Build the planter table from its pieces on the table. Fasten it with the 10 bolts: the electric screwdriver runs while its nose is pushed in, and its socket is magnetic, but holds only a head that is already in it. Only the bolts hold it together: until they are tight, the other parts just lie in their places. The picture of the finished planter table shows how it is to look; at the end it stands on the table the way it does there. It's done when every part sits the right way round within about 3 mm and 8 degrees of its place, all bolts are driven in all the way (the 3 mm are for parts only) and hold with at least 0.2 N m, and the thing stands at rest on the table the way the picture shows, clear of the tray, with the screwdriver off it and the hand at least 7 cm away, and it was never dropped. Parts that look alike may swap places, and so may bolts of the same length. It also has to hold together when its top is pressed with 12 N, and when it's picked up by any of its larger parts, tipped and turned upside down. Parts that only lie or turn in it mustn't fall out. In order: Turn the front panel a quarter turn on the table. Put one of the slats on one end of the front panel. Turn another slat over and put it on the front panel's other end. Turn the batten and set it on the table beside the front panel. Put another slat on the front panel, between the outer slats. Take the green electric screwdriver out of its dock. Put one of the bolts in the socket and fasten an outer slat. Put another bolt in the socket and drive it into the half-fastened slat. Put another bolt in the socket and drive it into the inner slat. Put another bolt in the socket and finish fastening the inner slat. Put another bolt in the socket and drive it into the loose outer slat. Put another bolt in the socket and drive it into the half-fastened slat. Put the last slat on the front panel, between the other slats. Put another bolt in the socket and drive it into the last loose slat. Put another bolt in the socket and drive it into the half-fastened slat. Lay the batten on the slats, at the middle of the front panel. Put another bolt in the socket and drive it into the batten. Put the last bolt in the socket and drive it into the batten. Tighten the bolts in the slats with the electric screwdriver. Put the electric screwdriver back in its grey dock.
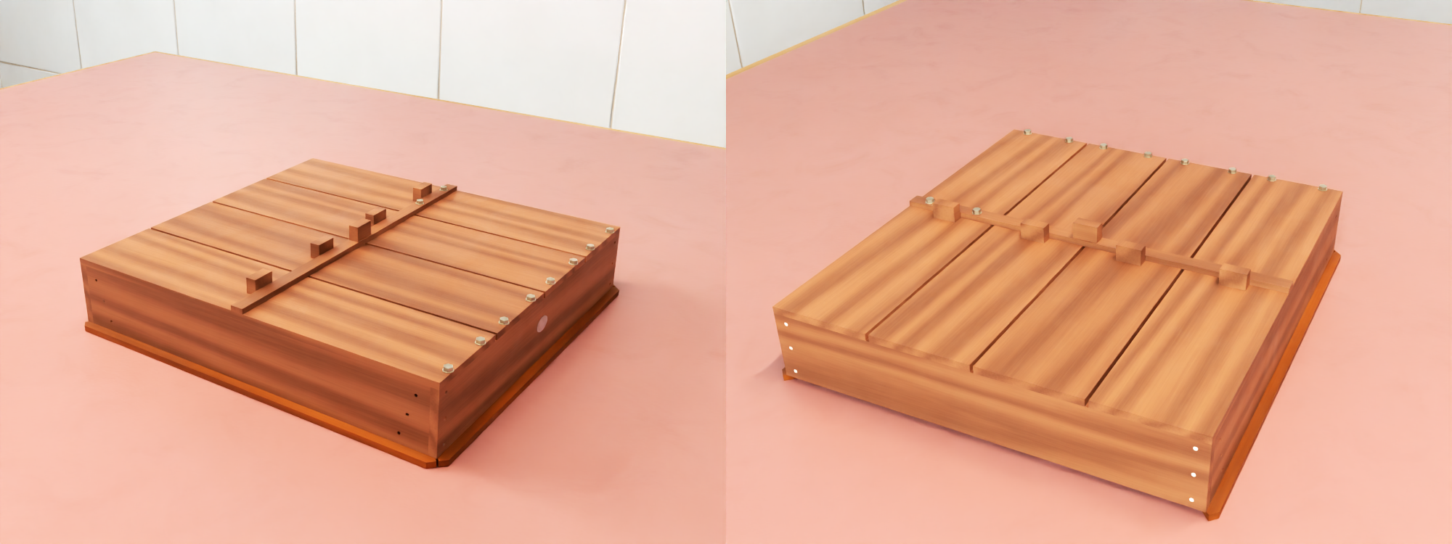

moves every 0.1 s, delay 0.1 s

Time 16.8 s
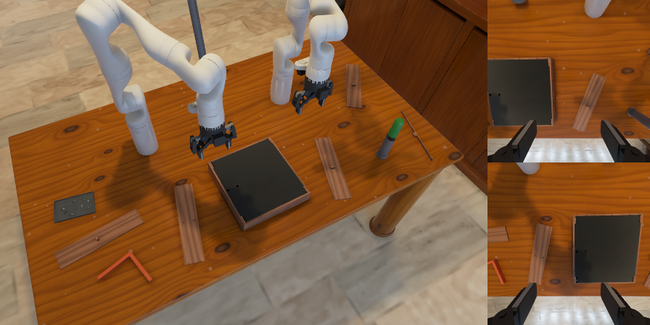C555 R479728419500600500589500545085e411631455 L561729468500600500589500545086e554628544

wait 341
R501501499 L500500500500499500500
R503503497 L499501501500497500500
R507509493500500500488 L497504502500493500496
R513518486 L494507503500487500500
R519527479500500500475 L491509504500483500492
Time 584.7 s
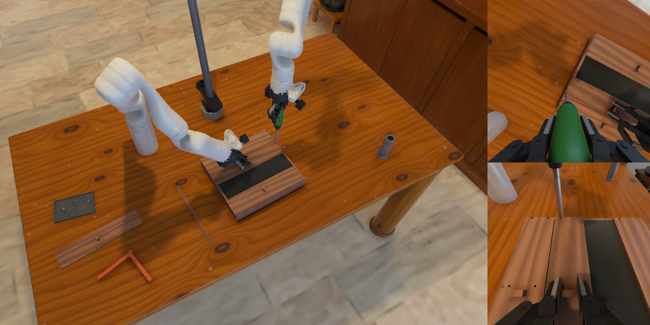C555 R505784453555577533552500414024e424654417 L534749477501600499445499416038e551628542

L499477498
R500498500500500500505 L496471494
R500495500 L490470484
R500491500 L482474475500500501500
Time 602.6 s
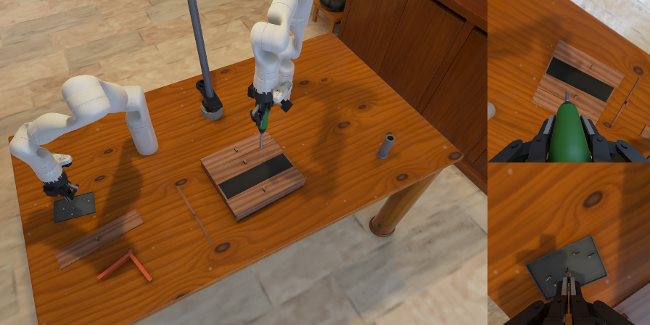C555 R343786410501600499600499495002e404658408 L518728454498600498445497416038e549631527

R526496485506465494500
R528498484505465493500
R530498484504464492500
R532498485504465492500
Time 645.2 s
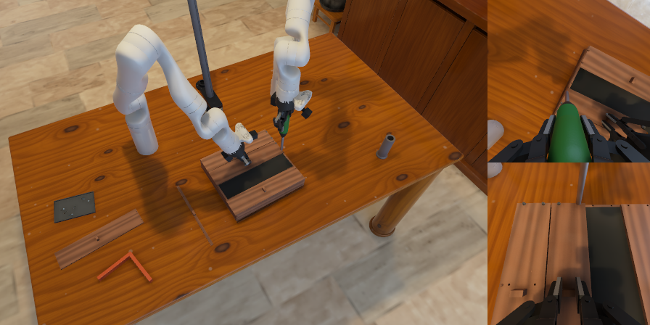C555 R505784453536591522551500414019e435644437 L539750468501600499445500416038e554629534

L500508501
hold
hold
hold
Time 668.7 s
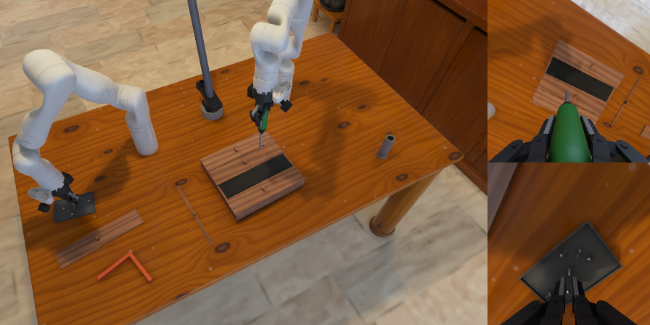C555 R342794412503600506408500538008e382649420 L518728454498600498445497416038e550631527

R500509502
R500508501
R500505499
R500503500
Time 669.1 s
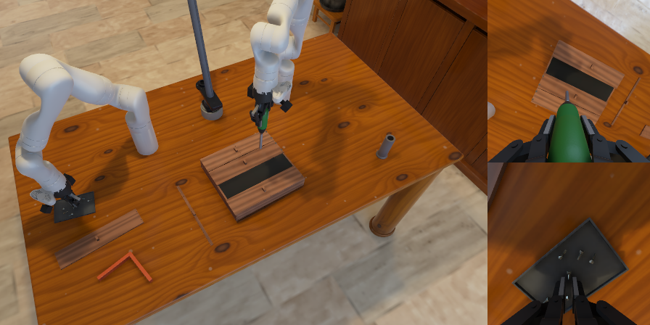C555 R342798412503600506408500538008e380651418 L518728454498600498445497416038e550631527

R500501500
hold
R500501500500500500492
hold
hold
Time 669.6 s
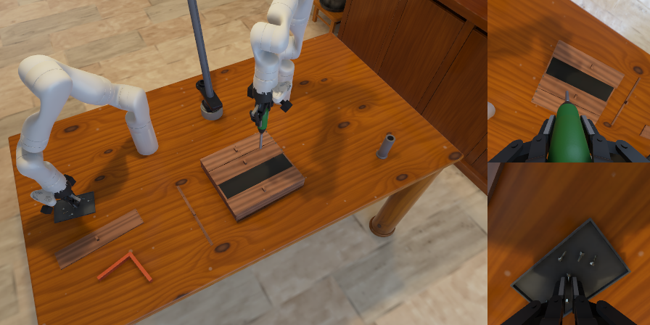C555 R342799412503600506408500538008e379652418 L518728454498600498445497416038e550631527

hold
hold
hold
hold
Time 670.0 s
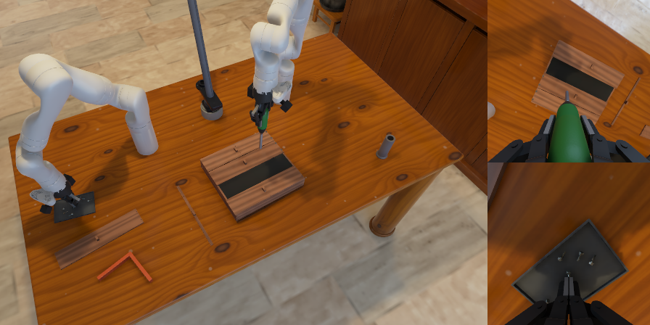C555 R342798412502600506408500538000e379651419 L518728454498600498445497416038e550631527

hold
hold
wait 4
R501504501501500499514
R501504501501500499503
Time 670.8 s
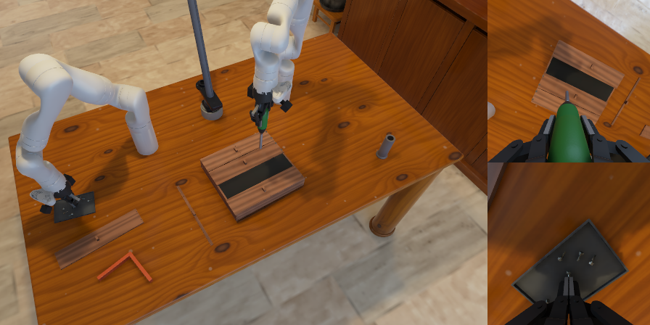C555 R342798412502600506408500538000e379651419 L518728454498600498445497416038e550631527

hold
R501502501500500500500
R500497499
R500492500
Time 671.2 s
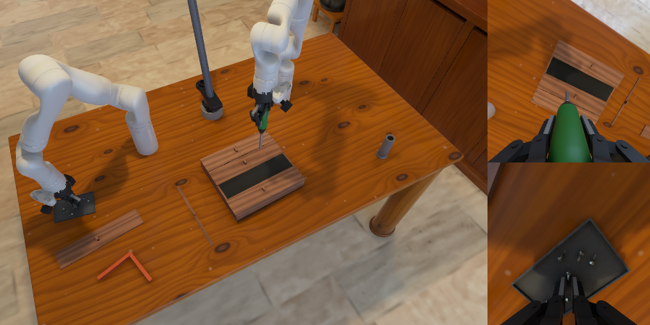C555 R342798412503600506408500539008e379651418 L518728454498600498445497416038e550631527

R499487499
R499489500
R501493500
hold
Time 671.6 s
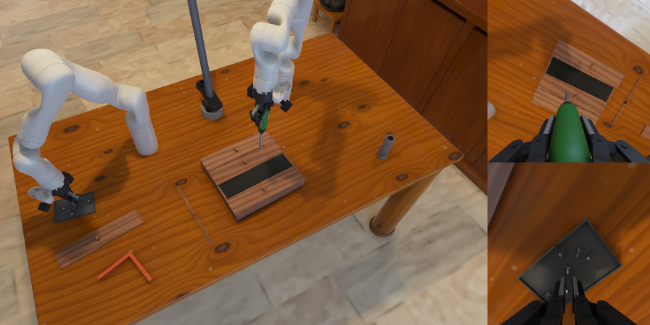C555 R342794412503600506408500539008e381649421 L518728454498600498445497416038e550631526

hold
hold
R500500500
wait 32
R500501500
R500503500
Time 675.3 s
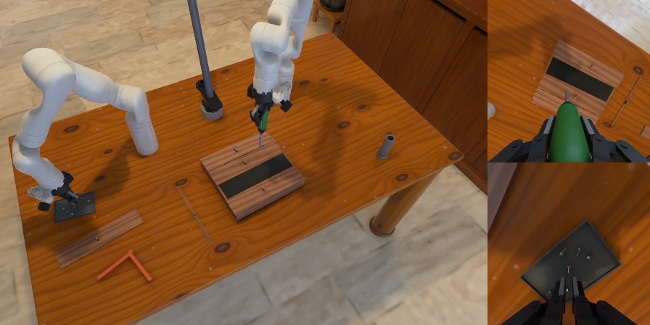C555 R342794412503600506408500538008e382649421 L518728454498600498445497416038e550631527

R500506500
R501509500
R501510500
R501509500
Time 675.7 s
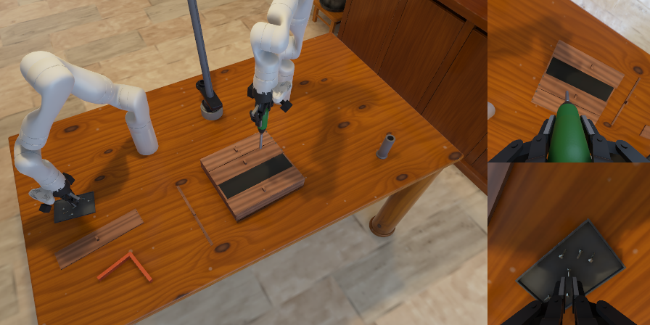C555 R343797412503600506408500538008e380650420 L518728454498600498445497416038e550631527

R500506500
R500503500
R500501500
hold
R500502500500500500495
hold
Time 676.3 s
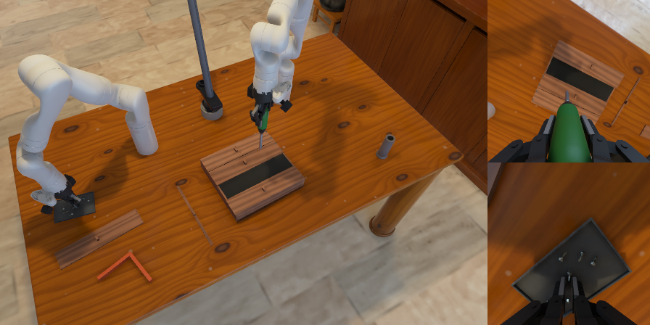C555 R343799412503600506408500538008e379651418 L518728454498600498445497416038e550631527

hold
hold
hold
hold
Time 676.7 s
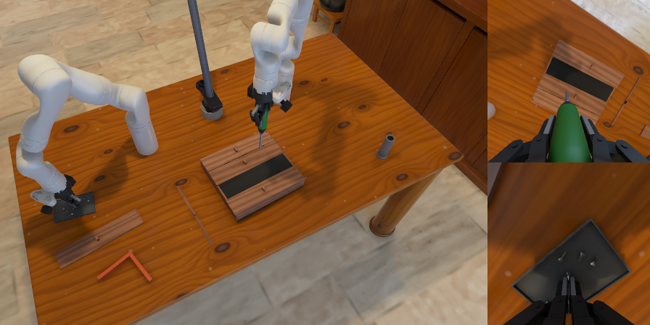C555 R343799412503600506408500538001e379651418 L518728454498600498445497416038e550631527

hold
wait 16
R501500500
R501497500
R501489500
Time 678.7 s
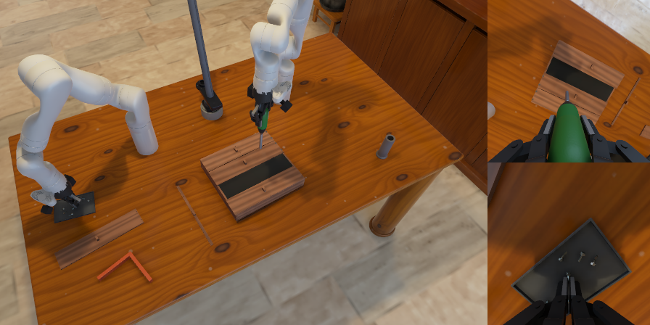C555 R343799412503600506408500538002e379651418 L518728454498600498445497416038e550631527

R500478500500499500500
R505474497501496499500
R513475492503491497500
R523482486506484494500e520499496
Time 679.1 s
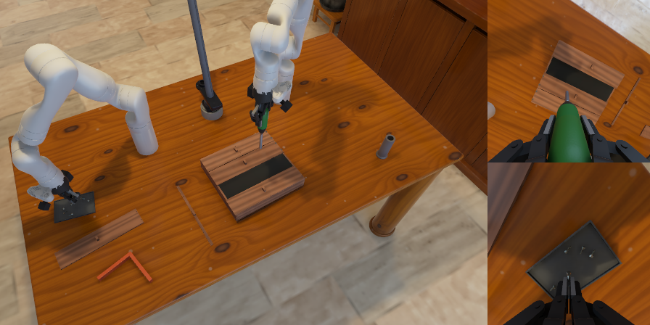C555 R345790411504600507406501534002e383647423 L518728454498600498445497416038e550631526

R533489480508477491500
R543495478509473490500
R547496478507473489500
R550497481506475488500
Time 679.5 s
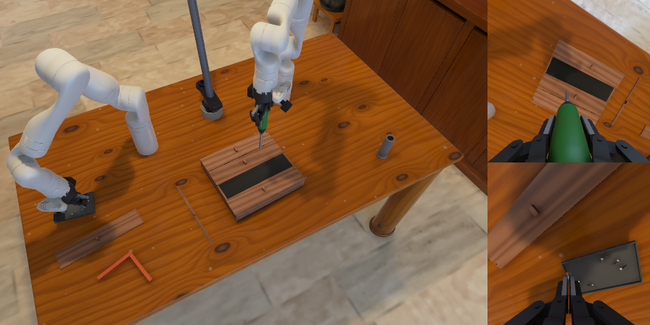C555 R359785403511597519401511502002e390648420 L518728454498600498445497416038e550631526

R550497483505477487500
R551497487505479488500
R552497491504481488500
R553497494503482488500
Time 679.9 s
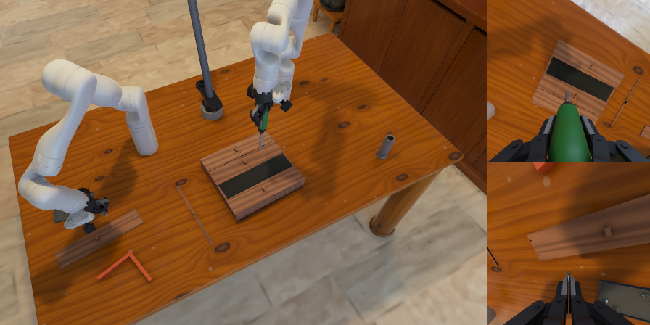C555 R381783396519593532409529470002e395651415 L518728454498600498445497416038e550631527

R553498497503483487500
R553499501503483487500
R553498503502484487500
R552498505501485487500e513505494
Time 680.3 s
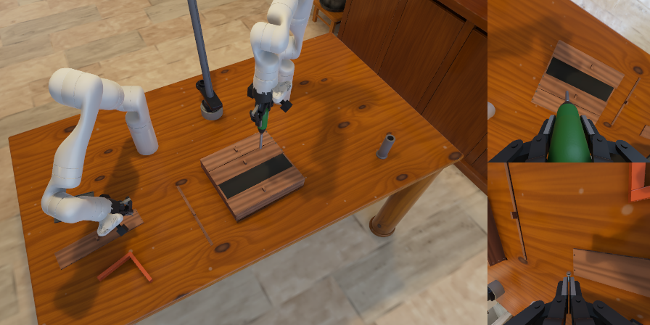C555 R404782395526587542427546450002e399654412 L518728454498600498445497416038e550631527

R551498508501485487500
R550498511501485487500
R550497514501485486500
R549496517501485485500
